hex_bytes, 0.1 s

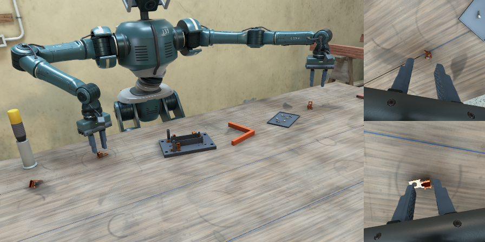R -333 487 923, 0 100 0, -67 0 -74, 30. L 595 397 1262, 0 100 0, -96 0 28, 35. Base. Camera 529, -2 40 92, 100 6 0

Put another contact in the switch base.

8077FD859800800800B98800800800800800800ADE800800800
